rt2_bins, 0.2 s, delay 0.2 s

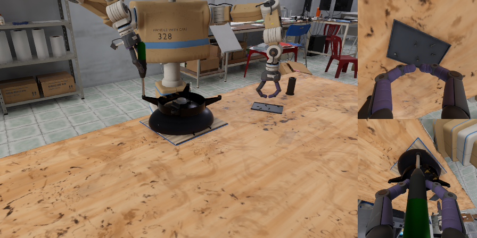R 423 -242 250, 16 33 -93, -90 43 0, 25, tips 0 -21 145, 0 21 146. L 439 375 48, 0 0 -100, -28 -96 0, 6, tips 0 12 130, 0 -11 130. Base. Camera 1518 -424 542, -86 26 -43, 30 96 0

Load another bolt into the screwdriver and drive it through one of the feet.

0 128 128 128 128 128 128 235 128 128 128 128 128 128 128 128 128 128 128 128 244 128 128 128 128 128 128 128 128 128
